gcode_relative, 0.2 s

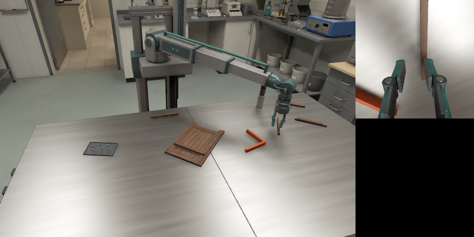R 712 541 43, -1 0 -100, 53 85 0, 29. Base. Camera 1616 -252 773, -81 20 -55, 24 97 0

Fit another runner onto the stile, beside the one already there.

G91 G1 X0.0 Y-0.9 Z-6.3
